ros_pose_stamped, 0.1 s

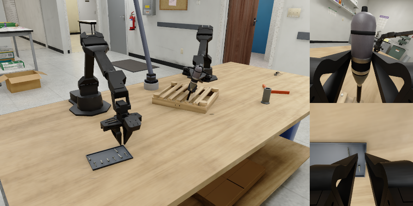R 517 -554 33, 0 0 -100, 12 99 0, 14. L 437 -68 178, 57 -82 2, -79 -55 27, 35. Camera 1199 -961 512, -71 59 -37, 64 77 0
right_pose: {position: {x: 0.5166, y: -0.5545, z: 0.0327}, orientation: {x: -0.060, y: -0.998, z: -0.002, w: 0.002}}
right_gripper: {position: 0.0136}
left_pose: {position: {x: 0.4372, y: -0.0677, z: 0.1784}, orientation: {x: 0.658, y: -0.235, z: 0.584, w: 0.413}}
left_gripper: {position: 0.0350}

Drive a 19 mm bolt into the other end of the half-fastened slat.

right_pose: {position: {x: 0.5172, y: -0.5547, z: 0.0338}, orientation: {x: -0.060, y: -0.998, z: -0.002, w: 0.001}}
left_pose: {position: {x: 0.4372, y: -0.0677, z: 0.1784}, orientation: {x: 0.659, y: -0.236, z: 0.584, w: 0.412}}
left_gripper: {position: 0.0250}
